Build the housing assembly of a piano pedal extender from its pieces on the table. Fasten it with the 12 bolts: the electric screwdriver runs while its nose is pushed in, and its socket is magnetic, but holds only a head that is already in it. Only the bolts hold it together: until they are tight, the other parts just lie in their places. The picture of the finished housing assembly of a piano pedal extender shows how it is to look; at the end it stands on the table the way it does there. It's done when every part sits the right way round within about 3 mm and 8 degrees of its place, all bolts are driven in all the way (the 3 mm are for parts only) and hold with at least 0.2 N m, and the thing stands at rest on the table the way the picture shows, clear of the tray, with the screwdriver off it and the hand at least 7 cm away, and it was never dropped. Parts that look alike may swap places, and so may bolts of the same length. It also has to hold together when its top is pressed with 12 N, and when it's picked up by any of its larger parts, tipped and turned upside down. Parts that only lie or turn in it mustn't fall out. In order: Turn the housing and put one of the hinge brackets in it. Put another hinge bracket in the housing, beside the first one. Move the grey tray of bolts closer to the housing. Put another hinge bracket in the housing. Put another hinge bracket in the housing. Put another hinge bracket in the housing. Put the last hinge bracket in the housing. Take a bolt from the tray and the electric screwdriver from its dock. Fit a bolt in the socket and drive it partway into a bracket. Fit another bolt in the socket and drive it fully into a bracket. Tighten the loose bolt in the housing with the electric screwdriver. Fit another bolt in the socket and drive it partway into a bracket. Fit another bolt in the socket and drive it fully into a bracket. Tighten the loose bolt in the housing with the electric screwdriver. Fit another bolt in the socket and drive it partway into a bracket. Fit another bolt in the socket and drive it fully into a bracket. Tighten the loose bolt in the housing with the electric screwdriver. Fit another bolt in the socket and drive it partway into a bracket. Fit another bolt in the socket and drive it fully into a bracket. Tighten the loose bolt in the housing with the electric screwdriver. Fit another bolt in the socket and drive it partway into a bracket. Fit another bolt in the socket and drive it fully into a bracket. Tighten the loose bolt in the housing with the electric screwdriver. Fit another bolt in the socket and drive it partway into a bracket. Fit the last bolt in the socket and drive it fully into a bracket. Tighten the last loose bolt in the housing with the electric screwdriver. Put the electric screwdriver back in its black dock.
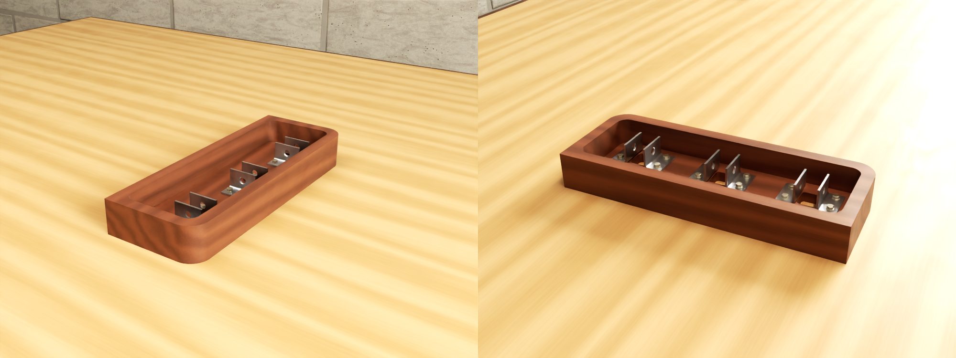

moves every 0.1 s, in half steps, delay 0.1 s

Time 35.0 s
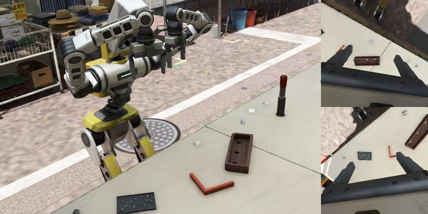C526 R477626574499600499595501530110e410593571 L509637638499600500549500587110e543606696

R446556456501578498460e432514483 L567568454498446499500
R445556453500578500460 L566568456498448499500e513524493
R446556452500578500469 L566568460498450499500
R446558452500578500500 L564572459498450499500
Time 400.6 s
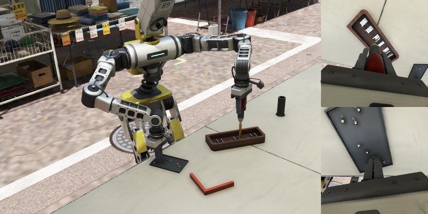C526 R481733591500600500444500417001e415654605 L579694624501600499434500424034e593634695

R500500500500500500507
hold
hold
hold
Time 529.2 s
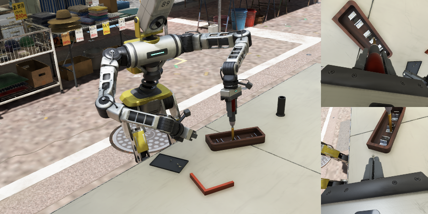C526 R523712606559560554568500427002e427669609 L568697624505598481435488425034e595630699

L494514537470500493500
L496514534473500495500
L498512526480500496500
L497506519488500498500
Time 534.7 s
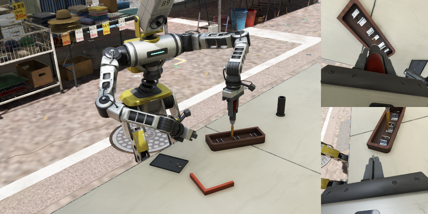C526 R523712606559560554568500427002e428668609 L569695622501600499433500425034e590628690

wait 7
L497500501
L497504501
L499508502
L499508502
hold
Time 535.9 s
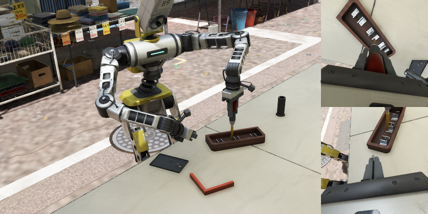C526 R523712606559560554568500427002e428668609 L568696622501600499433500425034e590629690

hold
L500502500502500501500
hold
hold
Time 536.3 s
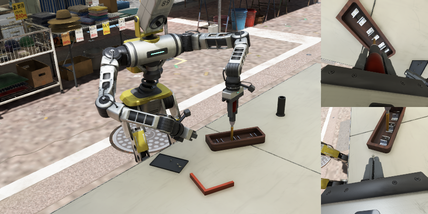C526 R523712606559560554568500427002e428668609 L568696622501600499434500425034e590629690

hold
hold
hold
hold
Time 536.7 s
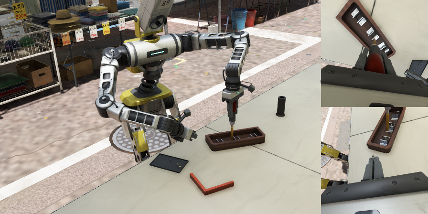C526 R523712606559560554568500427002e428668609 L568696622501600499433500425034e590629690

hold
hold
hold
hold
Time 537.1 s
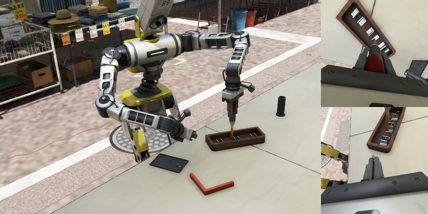C526 R523712606559560554568500427002e428668609 L568696622501600499433500425034e590629690

hold
hold
hold
hold
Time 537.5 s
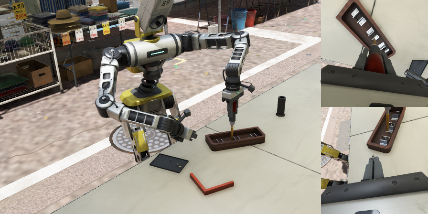C526 R523712606559560554568500427002e428668609 L568696622501600499433500425034e590629690

hold
L499506502
L500510500
L500514500
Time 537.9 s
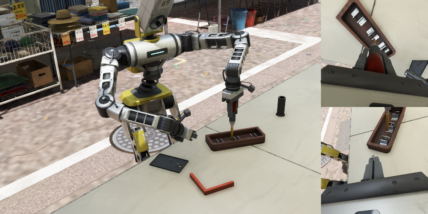C526 R523712606559560554568500427002e428668609 L568697622501600499433500425034e590629690

L500514500
L500512500
hold
hold
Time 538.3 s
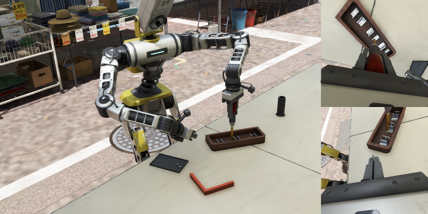C526 R523712606559560554568500427002e428668609 L568697622501600499434500425034e590630690

hold
hold
hold
hold
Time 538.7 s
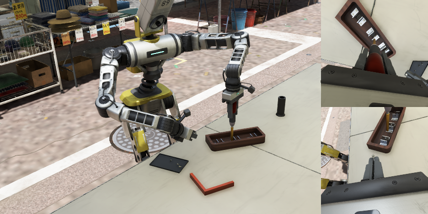C526 R523712606559560554568500427002e428668609 L568697622501600499434500425034e590630690

hold
hold
hold
hold
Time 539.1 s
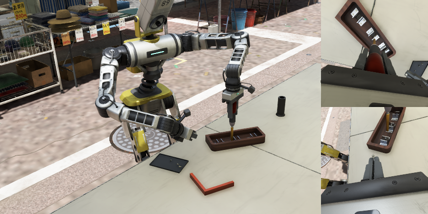C526 R523712606559560554568500427002e428668609 L568698622501600499433500425034e590630690

hold
hold
hold
L500506500
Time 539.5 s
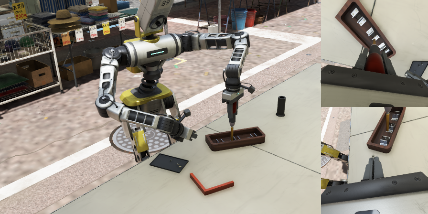C526 R523712606559560554568500427002e428668609 L568698622501600499434500425034e590630690

L500502504498500499500
L499496511494500499500
L500498522482500500500e523492546
L502502535473500499500
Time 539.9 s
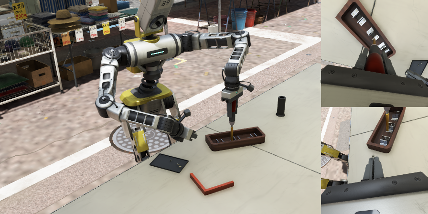C526 R523712606559560554568500427002e428668609 L568697623502600495434497425034e591629692

L502506539467500498500
L501508541466500500500
L502512539469500499500
L500514538469500499500
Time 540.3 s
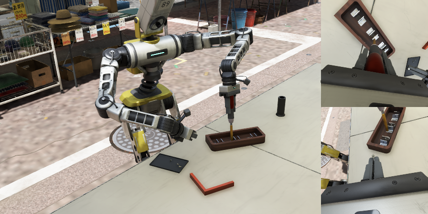C526 R523712606559560554568500427002e427669609 L568698632502595468434478429034e598630710

L501514532473500499500
L501510523482500500500
L499504515489500499500
L499498511496500500500
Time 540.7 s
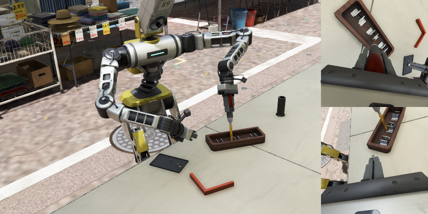C526 R523712606559560554568500427002e427669609 L568700638502587451433465434034e602635726

L500496509
L500494509
L498494508498500499500
hold
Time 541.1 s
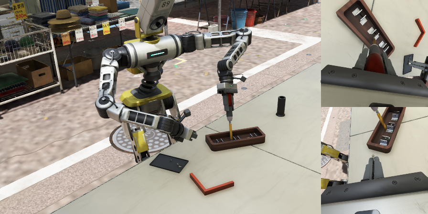C526 R523712606559560554568500427002e427669609 L568700640502587450433464435034e602635729

hold
hold
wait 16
L501494503
L500488504
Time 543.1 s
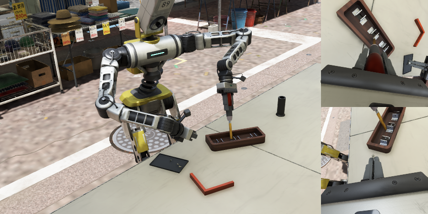C526 R523712606559560554568500427002e427669609 L568700641502586450433464435034e602635729

L496476503
L492466503501502503500e499482502
Re498494499 L482456495504504505500
L473450486505506507500e497474476
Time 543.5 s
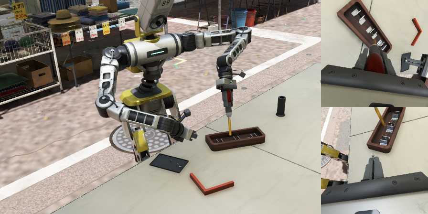C526 R523712606559560554568500427002e428668609 L567694641501587450433463435034e602633730

L459448470506510510500
L450444458508512511500
L442452456511514513500
L439454452510514515500
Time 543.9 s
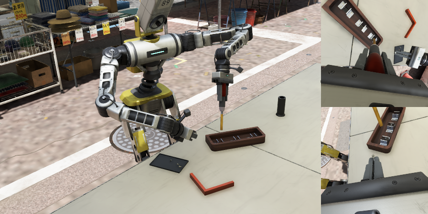C526 R523712606559560554568500427002e428668609 L557683634491589456431463438034e601628721

L437460453510514515500e478476430
L435466452510514515500
L440474455509512514500
L448484461505510512500
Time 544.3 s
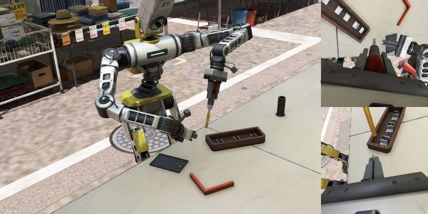C526 R523712606559560554568500427002e427669609 L543675624476591466429460442034e596623705

L461498471503508508500
L474506480502504505500
L487508491
L495506497
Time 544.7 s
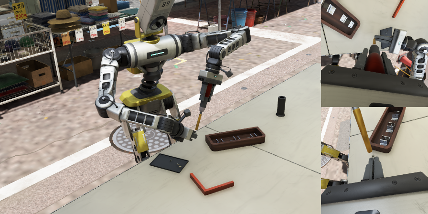C526 R523712606559560554568500427002e427668609 L535675618470590470428458445034e592624695

L497502501500500500500
hold
hold
hold
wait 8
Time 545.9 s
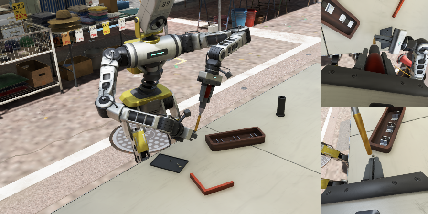C526 R523712606559560554568500427002e427668609 L535676618470590470428458444034e591624695

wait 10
L501502498
L504506493
L506506492
hold
L501500498
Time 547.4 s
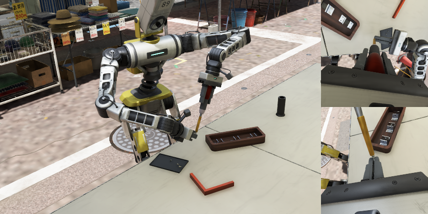C526 R523712606559560554568500427002e427668609 L536677617470590470428458444034e591625694

L496504498
L495506497
R500498500
hold
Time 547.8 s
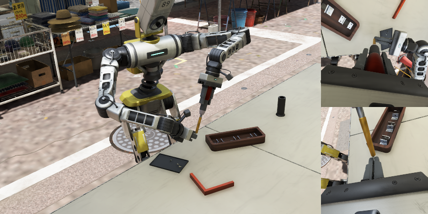C526 R523712606559560554568500427002e427669609 L535677616470591470428458444034e591625693

hold
hold
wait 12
L501498503
L500496504
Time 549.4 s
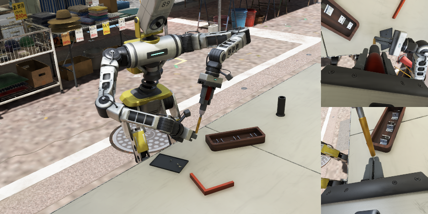C526 R523712606559560554568500427002e427668609 L535677616470590470428458444034e591625694

hold
L500500500
L499504497
L496506498
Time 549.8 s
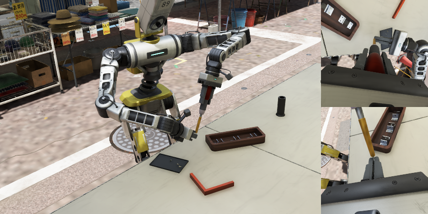C526 R523712606559560554568500427002e427668608 L535677617470590470429457445034e591625694

L496506498
hold
hold
hold
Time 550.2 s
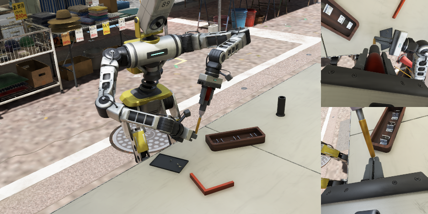C526 R523712606559560554568500427002e427668609 L535678616470590470428458445034e591625693

hold
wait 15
R502498501500500500512
hold
hold
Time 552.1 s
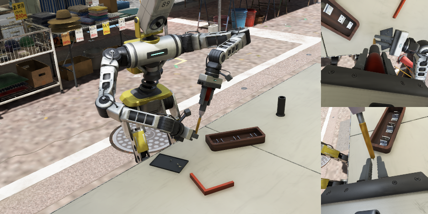C526 R524712606559561554568500427014e428668608 L535678616470591470428458444034e591625693

hold
hold
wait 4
R497500501
R495498497 L502494501
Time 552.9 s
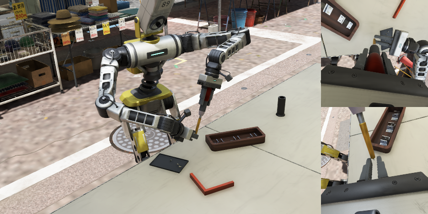C526 R524712606559560554568500427014e428668608 L535678616470590470428458444034e591625693

R492494494 L505488503
R488490489497500501500 L511486506504500497500
R479488484494498503500 L521488507508500493500
R468494479484496510495 L532494508511500488500
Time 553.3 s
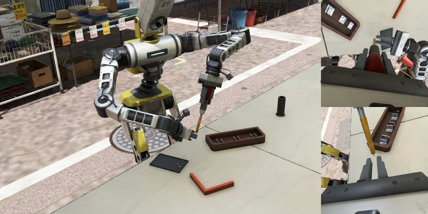C526 R522711604558561554568500427014e426667608 L536677617471591471428459444034e591625694

R458506473473492517500 L547502509516500482500
R449518469463486523500 L556512509521500477500e486480484
R443530466455482530500 L558522506522500475500
R439540466451480537500 L554528506521500477500
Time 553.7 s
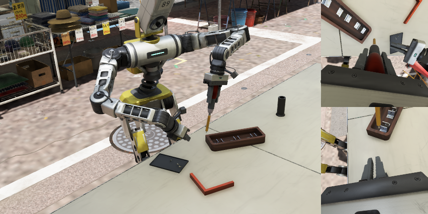C526 R513712599547577543573494432008e422661606 L546678619483597483424476440034e589621692

R437544465450480539500 L546534506519500481500
R439544466454480539500 L538536504515500485500
R446544469461480536500 L526538502508500489500
R458542478470484527500 L515536501504500493500
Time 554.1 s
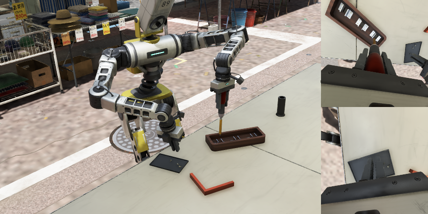C526 R498722590513598513585495448008e423654604 L557686620499600497422497438034e586622686

R472538485481490519500 L506532501
R484534492489494512500 L500522500
R495528497 L498514499
R498520499 L498508499
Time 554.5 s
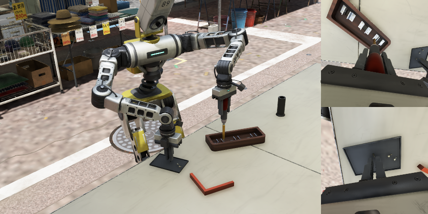C526 R493730587500600500589500454008e425655604 L558692620501600498421500438034e586625686

R499514502
R499510502
hold
hold
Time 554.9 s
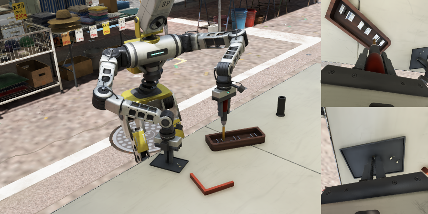C526 R492733587500600500589500454008e425657605 L558694619501600499421500438034e586625685

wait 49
R500502500500500500497
hold
R500502500500500500497
hold
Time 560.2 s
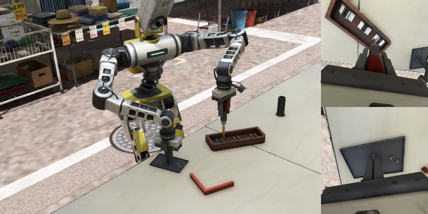C526 R492733587500600500589500455002e426657605 L558694619501600498421500438034e586625685

hold
R499502502500500500507
hold
hold
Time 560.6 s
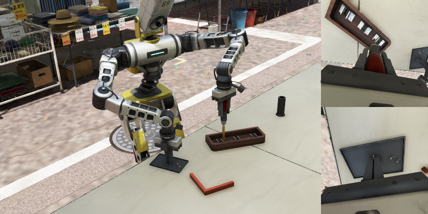C526 R492733587500600500589500455002e425657605 L558694619501600498421500438034e586625685

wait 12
L499500502
L499502502
L499506502
L500506500
